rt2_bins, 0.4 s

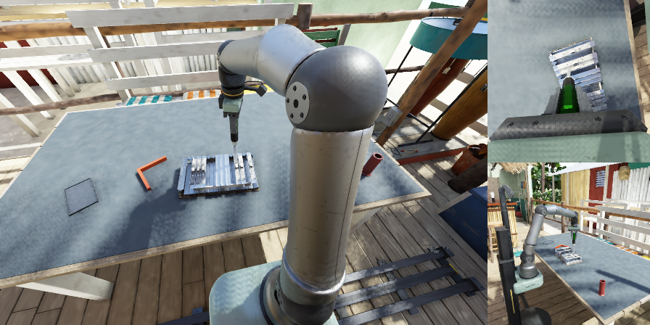R 528 60 239, 0 0 -100, -95 32 0, 27. Base. Camera 10 134 630, 66 -14 -74, -20 -98 0

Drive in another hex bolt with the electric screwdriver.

0 127 128 124 128 128 128 255 128 128 128
